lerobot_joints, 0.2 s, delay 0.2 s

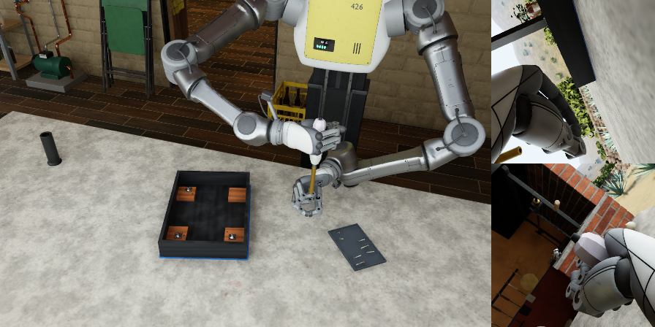R joints 61 44 -82 99 24 28 132, 557 81 337, -59 81 4, 81 59 4, 0, tips 23 66 114, 22 44 69, 6 44 69, -11 40 64. L joints 39 33 -88 97 -50 -58 32, 607 29 76, 93 25 -26, -27 96 -4, 0, tips 19 -45 122, 20 -57 123, 7 -48 71, -11 -45 62. Torso joints 756. Base. Camera 1455 127 863, -77 -25 -59, -32 95 0
{"right_j1.pos": 61.1, "right_j2.pos": 44.2, "right_j3.pos": -81.8, "right_j4.pos": 99.1, "right_j5.pos": 24.5, "right_j6.pos": 28.2, "right_j7.pos": 132.3, "right_grip.pos": 0, "right_thumb_x.pos": 22.8, "right_thumb_y.pos": 65.5, "right_thumb_z.pos": 114.1, "right_index_x.pos": 22.3, "right_index_y.pos": 44.5, "right_index_z.pos": 69.4, "right_middle_x.pos": 5.8, "right_middle_y.pos": 43.6, "right_middle_z.pos": 69.1, "right_ring_x.pos": -10.6, "right_ring_y.pos": 40.0, "right_ring_z.pos": 64.2, "left_j1.pos": 39.4, "left_j2.pos": 33.5, "left_j3.pos": -88.4, "left_j4.pos": 96.5, "left_j5.pos": -50.0, "left_j6.pos": -57.7, "left_j7.pos": 32.4, "left_grip.pos": 0, "left_thumb_x.pos": 18.7, "left_thumb_y.pos": -45.0, "left_thumb_z.pos": 122.3, "left_index_x.pos": 19.6, "left_index_y.pos": -56.7, "left_index_z.pos": 122.9, "left_middle_x.pos": 7.3, "left_middle_y.pos": -48.0, "left_middle_z.pos": 70.6, "left_ring_x.pos": -10.9, "left_ring_y.pos": -45.3, "left_ring_z.pos": 62.1, "t1.pos": 755.9, "forward.pos": 0.0, "left.pos": 0.0, "turn_left.pos": 0.0}

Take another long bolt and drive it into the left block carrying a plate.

{"right_j1.pos": 61.2, "right_j2.pos": 44.3, "right_j3.pos": -81.9, "right_j4.pos": 99.2, "right_j5.pos": 24.3, "right_j6.pos": 28.0, "right_j7.pos": 132.3, "right_grip.pos": 0, "right_thumb_x.pos": 23.8, "right_thumb_y.pos": 69.0, "right_thumb_z.pos": 112.0, "right_index_x.pos": 22.3, "right_index_y.pos": 50.6, "right_index_z.pos": 62.4, "right_middle_x.pos": 5.8, "right_middle_y.pos": 49.5, "right_middle_z.pos": 65.0, "right_ring_x.pos": -10.7, "right_ring_y.pos": 47.0, "right_ring_z.pos": 57.3, "left_j1.pos": 39.4, "left_j2.pos": 33.5, "left_j3.pos": -88.4, "left_j4.pos": 96.5, "left_j5.pos": -50.0, "left_j6.pos": -57.7, "left_j7.pos": 32.4, "left_grip.pos": 1, "left_thumb_x.pos": 17.7, "left_thumb_y.pos": -48.0, "left_thumb_z.pos": 120.3, "left_index_x.pos": 20.6, "left_index_y.pos": -53.2, "left_index_z.pos": 121.7, "left_middle_x.pos": 7.2, "left_middle_y.pos": -48.1, "left_middle_z.pos": 70.1, "left_ring_x.pos": -10.9, "left_ring_y.pos": -45.8, "left_ring_z.pos": 62.4, "t1.pos": 756.0, "forward.pos": 0.0, "left.pos": 0.0, "turn_left.pos": 0.0}
